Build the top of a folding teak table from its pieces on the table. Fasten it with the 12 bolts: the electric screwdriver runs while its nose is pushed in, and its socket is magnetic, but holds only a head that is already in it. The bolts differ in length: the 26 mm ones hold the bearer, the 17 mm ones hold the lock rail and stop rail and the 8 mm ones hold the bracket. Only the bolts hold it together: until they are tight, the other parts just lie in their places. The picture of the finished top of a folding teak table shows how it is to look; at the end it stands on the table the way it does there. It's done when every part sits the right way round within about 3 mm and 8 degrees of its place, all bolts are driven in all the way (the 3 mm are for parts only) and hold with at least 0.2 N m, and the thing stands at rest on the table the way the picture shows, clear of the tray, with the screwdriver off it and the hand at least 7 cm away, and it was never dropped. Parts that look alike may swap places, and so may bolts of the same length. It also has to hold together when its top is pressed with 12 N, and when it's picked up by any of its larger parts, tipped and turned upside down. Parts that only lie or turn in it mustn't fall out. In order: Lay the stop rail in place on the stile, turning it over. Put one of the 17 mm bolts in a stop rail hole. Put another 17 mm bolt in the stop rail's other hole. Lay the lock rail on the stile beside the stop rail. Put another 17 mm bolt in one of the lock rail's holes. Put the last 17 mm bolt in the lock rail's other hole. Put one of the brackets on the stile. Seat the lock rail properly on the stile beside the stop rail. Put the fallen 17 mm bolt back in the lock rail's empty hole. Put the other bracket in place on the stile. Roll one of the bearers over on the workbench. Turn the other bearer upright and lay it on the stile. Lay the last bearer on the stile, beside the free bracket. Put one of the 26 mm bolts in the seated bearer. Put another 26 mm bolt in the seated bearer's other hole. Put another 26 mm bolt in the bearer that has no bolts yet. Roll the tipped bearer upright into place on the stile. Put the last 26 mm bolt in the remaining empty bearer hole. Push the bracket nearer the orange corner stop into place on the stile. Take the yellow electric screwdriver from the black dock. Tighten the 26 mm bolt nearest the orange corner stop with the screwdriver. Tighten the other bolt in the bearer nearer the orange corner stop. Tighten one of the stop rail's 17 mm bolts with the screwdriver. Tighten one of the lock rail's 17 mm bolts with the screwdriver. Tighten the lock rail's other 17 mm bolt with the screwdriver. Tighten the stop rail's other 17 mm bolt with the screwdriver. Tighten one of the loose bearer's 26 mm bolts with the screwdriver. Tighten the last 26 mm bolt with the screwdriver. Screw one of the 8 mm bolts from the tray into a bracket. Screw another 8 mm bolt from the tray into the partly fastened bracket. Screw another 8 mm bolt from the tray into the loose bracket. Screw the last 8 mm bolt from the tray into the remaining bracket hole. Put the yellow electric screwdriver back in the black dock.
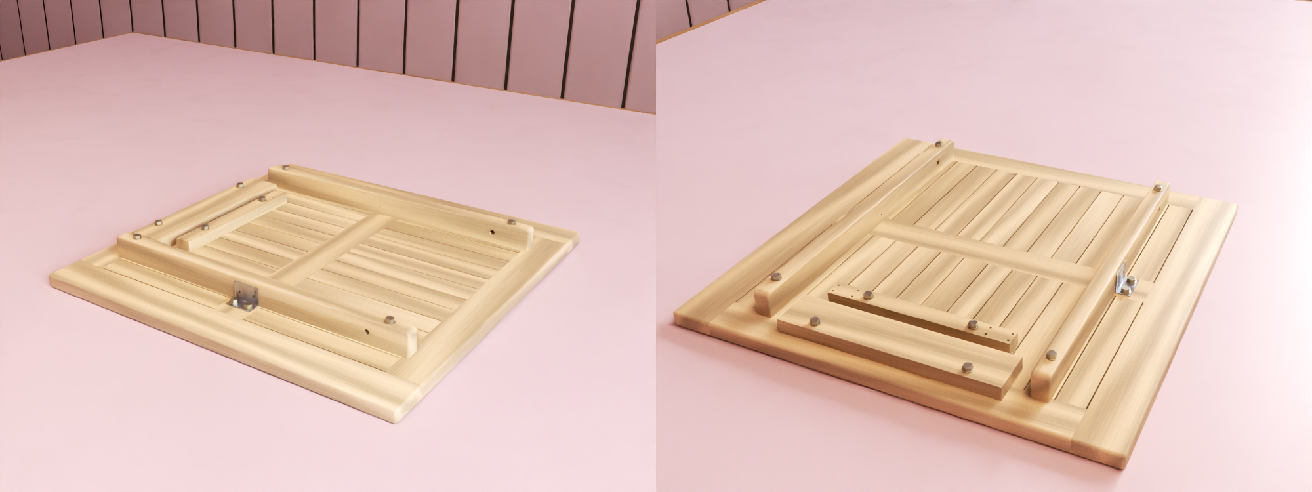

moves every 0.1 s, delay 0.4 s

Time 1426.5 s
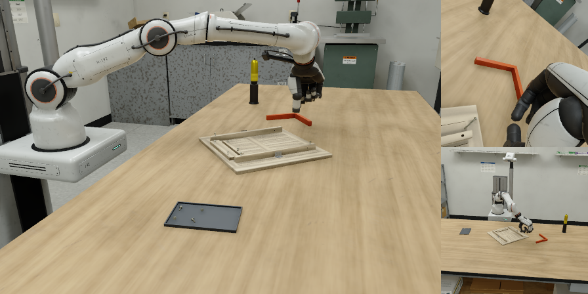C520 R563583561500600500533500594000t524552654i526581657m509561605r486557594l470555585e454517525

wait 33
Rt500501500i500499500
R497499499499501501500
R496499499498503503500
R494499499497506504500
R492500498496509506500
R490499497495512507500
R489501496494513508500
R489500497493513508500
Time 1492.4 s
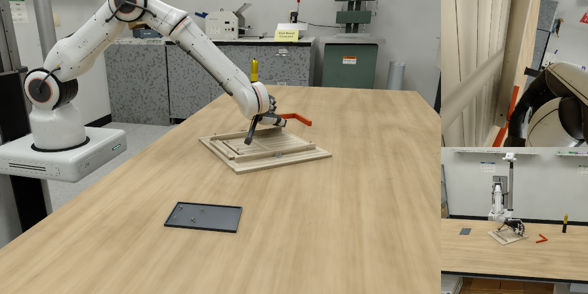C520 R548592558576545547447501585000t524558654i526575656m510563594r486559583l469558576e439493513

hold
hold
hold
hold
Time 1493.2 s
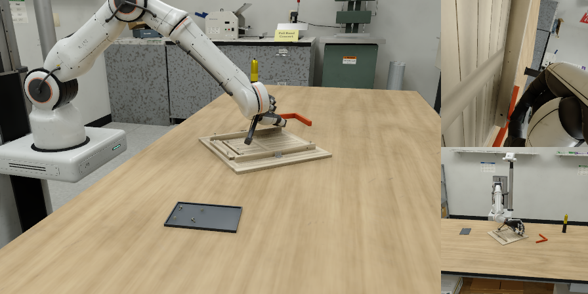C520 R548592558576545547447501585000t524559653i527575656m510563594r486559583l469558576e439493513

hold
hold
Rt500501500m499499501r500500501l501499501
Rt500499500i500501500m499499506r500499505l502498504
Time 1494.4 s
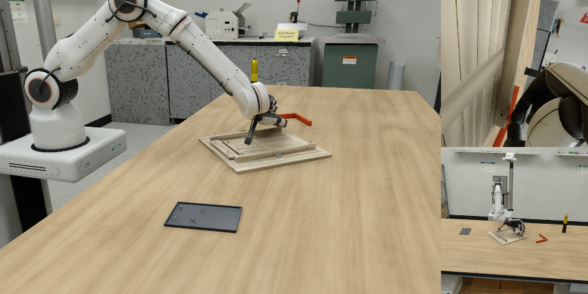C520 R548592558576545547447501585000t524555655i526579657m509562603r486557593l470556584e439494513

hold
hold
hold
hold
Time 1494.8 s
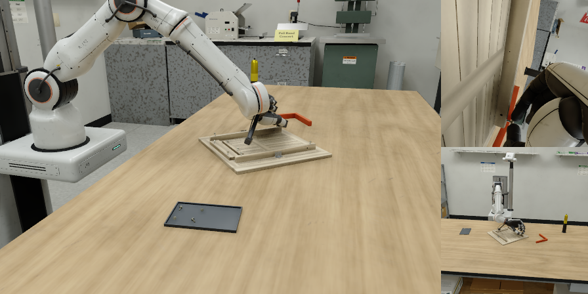C520 R548592558576545547447501585000t524552655i526581657m509562606r486557594l470555584e439493513

hold
hold
hold
hold
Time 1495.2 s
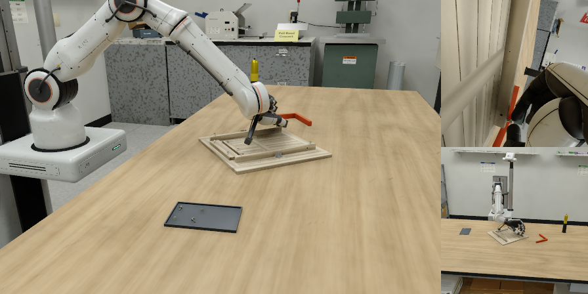C520 R548592558576545547447501585000t524552655i526581657m509562606r486557594l470555584e439493513

hold
hold
hold
hold
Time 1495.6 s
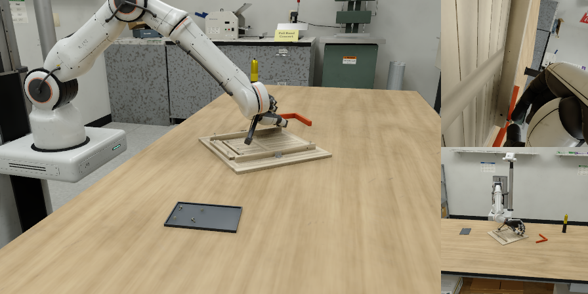C520 R548592558576545547447501585000t524552655i526581657m509562606r486557594l470555584e439493513

hold
hold
hold
hold
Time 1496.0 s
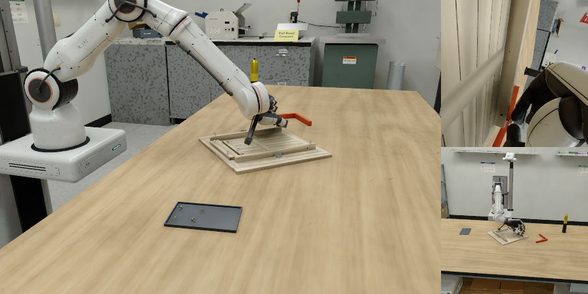C520 R548592558576545547447501585000t524552655i526581657m509562606r486557594l470555584e439493513

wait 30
R498498500
R498494499
R497490498
R497486497
R496484497
R497481497
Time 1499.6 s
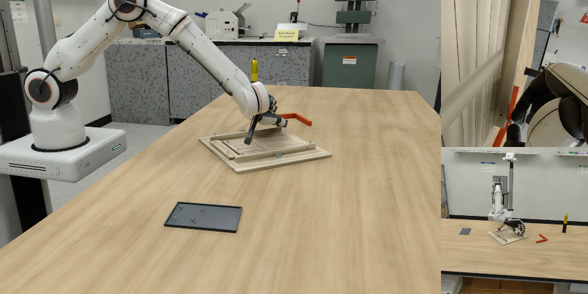C520 R548592558576545547447501585000t524552655i526581657m509562606r486557594l470555584e439493513

R498481498
R498488499
hold
hold
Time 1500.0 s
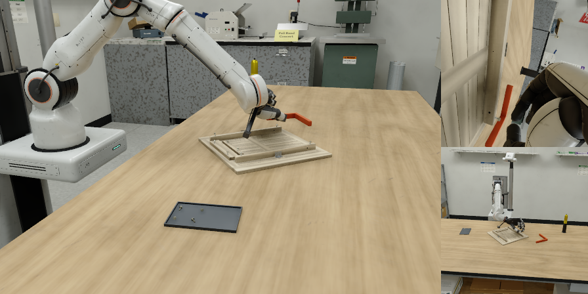C520 R547586557576545547447501585000t524552655i526581657m509562606r486557594l470555584e436490513

hold
hold
hold
hold
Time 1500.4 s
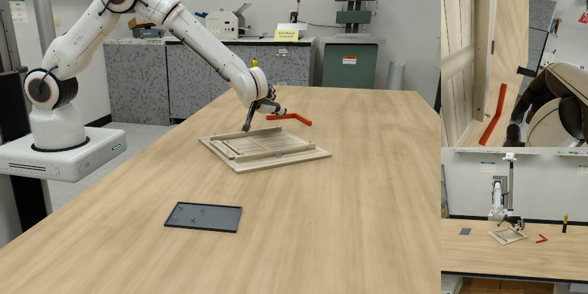C520 R546582557576545547447501585000t524552655i526581657m509562606r486557594l470555584e434488513

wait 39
Rt501503495i500496505
Rt502507487i499492515
Rt504510470i498494520
Rt504507471i499489512l499500500
Rt503503478i500492503
Rt501500488
Rt501500492i500498499
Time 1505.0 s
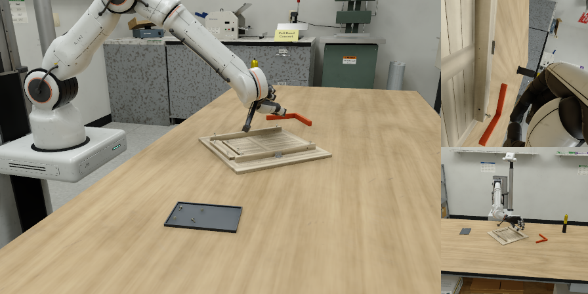C520 R546582557576545547447501585000t525556650i525578664m509562606r486557594l470555584e434488513

Ri500498500
Ri500498500
hold
Ri500501500
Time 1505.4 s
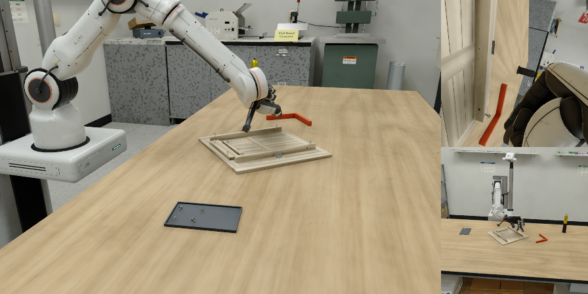C520 R546582557576545547447501585000t529563619i524568677m509562606r486557594l469555584e434488513

R499498499499499500500
R499498499498498500500
R498498499496496500500
R497497499493493499500i499502501
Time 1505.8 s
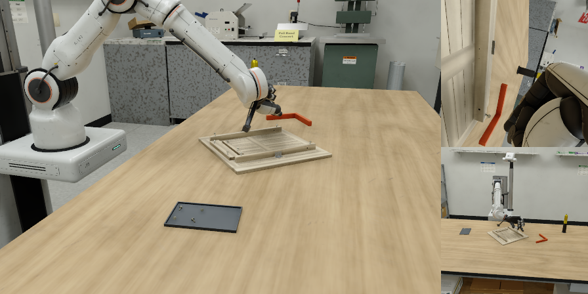C520 R546582557576545547447501585000t530563614i525566676m509562606r486557594l469555584e434488513

R496496499491490499500
R495496499490488499500
R495497499488487499500
R495497499488486499500i500501500
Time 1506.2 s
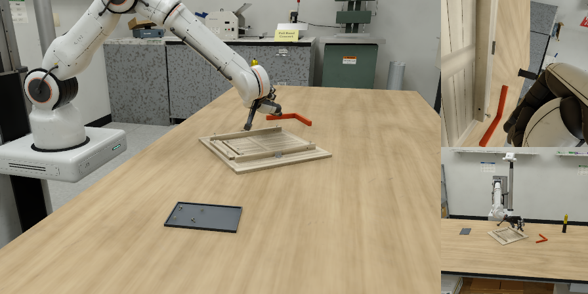C520 R546582557574547548444504583000t530562614i525565676m509562606r486557594l469555584e434488514

R495497499488486499500
R495497499488486499500
R495497499488486499500i500499500
R496497499488486499500i500498500
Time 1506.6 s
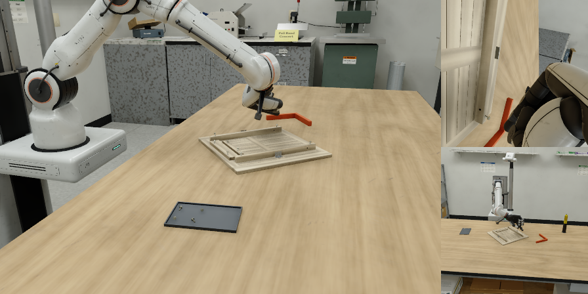C520 R544581556567553552431517571000t530563614i524567677m509562606r486557594l469555584e435489515

R496498499489486498500i500499500
R495498500489486498500i500501500
R495498500489486498500
R495498500489485498500
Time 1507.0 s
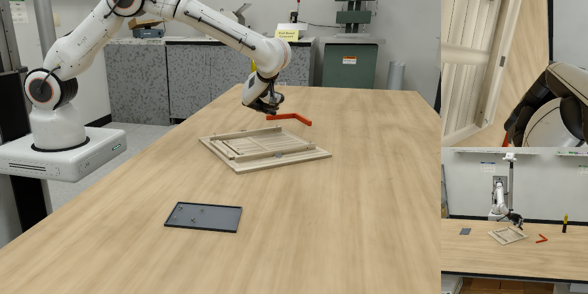C520 R541581556556561555419530550000t530563614i524568677m509562606r486557594l469555584e437491517

R495498500489485498500
R495498500489485498500
R495498501490485498500
R495499501490485498500
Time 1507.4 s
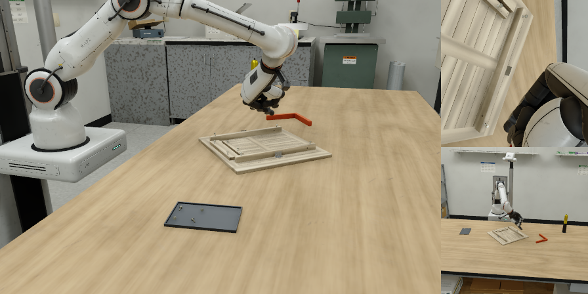C520 R539580556547569556412539526000t530563614i525566676m509562606r486557594l469555584e439493520

R495499501490485498500i499502501
R494499500490485498500
R494499500490484497500
R494499501490484497500
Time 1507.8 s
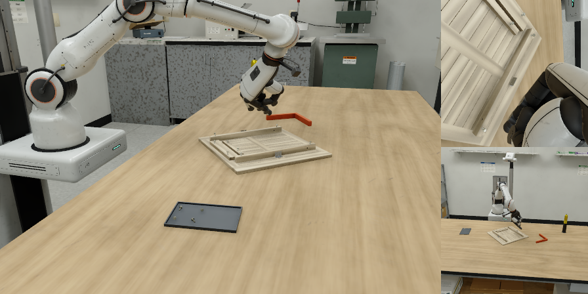C520 R537580556536576554410544499000t530562614i525565676m509562606r486557594l469555584e440494524

R494499501490485497500i500501500
R494499500490485497500
R494499501490485498500
R495499501490484498500i500499500
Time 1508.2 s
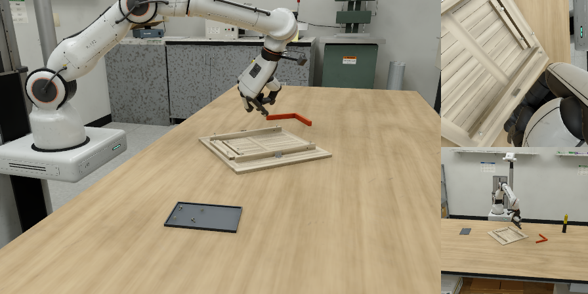C520 R534581555527582550415545472000t530563614i525567677m509562606r486557594l469555584e441495529

R495500501491484497500i500498500
R494500501491484497500i500499500
R493500501491485498500i500501500
R494500501491485498500
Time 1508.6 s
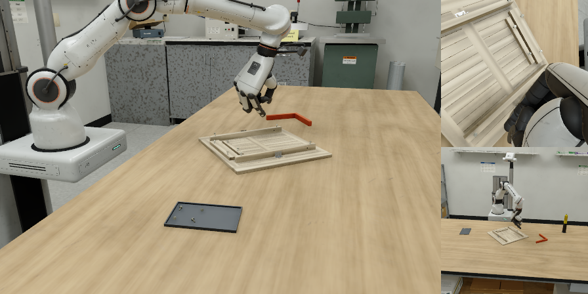C520 R532581555520588543427542447000t530563614i525568677m509562606r486557594l469555584e439493534

R495500500491484497500
R493500501491484497500
R493500501491485497500
R493500501491485497500
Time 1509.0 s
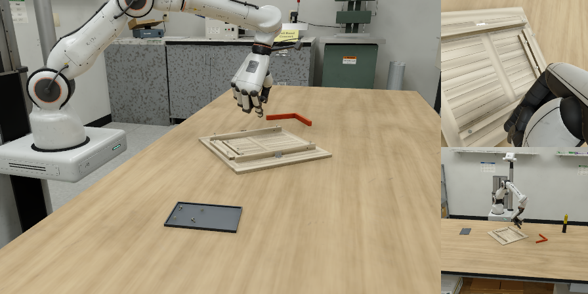C520 R530582555514593535444536425000t530563614i524567677m509562606r486557594l469555584e436491538

R494500501491484498500i499502501
R494501500491484498500
R494501501492485497500
R493501501492485497500
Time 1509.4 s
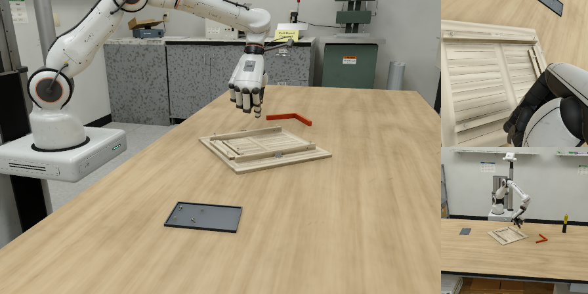C520 R527582555510596525466527410000t530562614i525565676m509562606r486557594l469555584e431487541

R493500501491485497500i500501500
R493501500491484497500
R493501501492484498500
R492502500492485498500i500499500
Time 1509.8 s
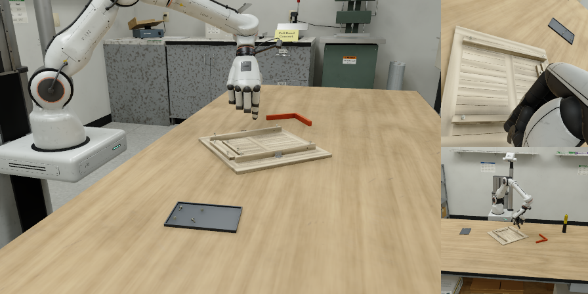C520 R525583555508598515490516402000t530563614i525567677m509562606r486557594l469555584e425483544

R493502501492485497500i500498500
R493502501492485497500i500499500
R493501500491484497500i500501500
R493501500491484497500
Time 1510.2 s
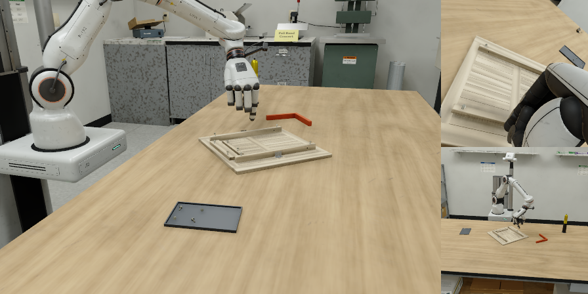C520 R523584555509599505515503401000t530563614i525568677m509562606r486557594l469555584e420479545

R493502500492485498500
R493503500492485498500
R492504500492485497500
R492503500492484497500
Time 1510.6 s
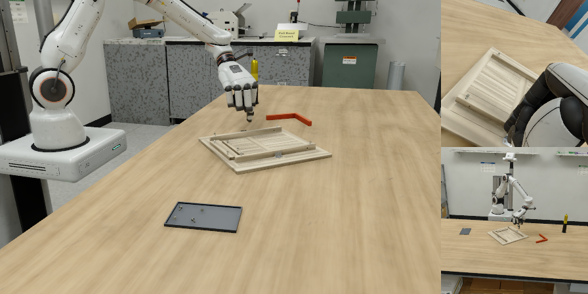C520 R520585555513599494539490408000t530563614i524567677m509562606r486557594l469555584e414476545

R493503500492485497500i499502501
R493503500493487497500
R494503500495490498500
R496501500496493499500
